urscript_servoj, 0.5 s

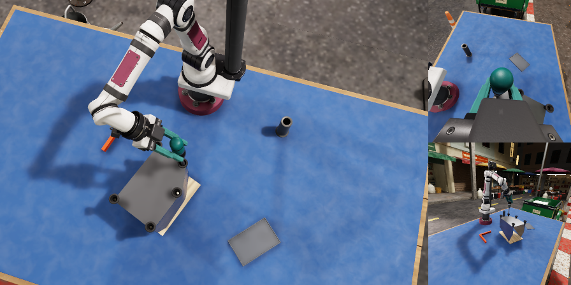R joints 18 7 101 2 108 -152, 315 52 339, -3 64 -77, 100 6 1, 34. Camera 560 228 1307, -29 -10 -95, -29 96 -1
servoj([0.3091, 0.1147, 1.7709, 0.0422, 1.8779, -2.6547])
rq_move(146)

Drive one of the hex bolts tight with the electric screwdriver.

servoj([0.3051, 0.1263, 1.7574, 0.0373, 1.8857, -2.6497])
rq_move(178)
